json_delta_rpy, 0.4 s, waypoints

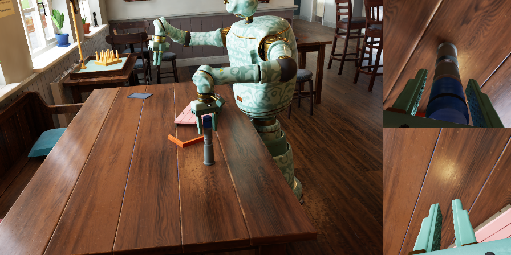R 513 -321 270, 21 0 -98, -92 -34 -20, 16. L 504 432 149, 0 0 -100, 100 9 0, 52. Base. Camera 927 1586 683, -27 -88 -39, -94 32 -6

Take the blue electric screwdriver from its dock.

{"right": {"position": {"x": 0.0, "y": -0.2, "z": -0.2}}, "left": {"position": {"x": 0.3, "y": 0.1, "z": -1.7}, "rotation": {"roll": 0.0, "pitch": 0.1, "yaw": 0.0}, "grip": 0.11}}
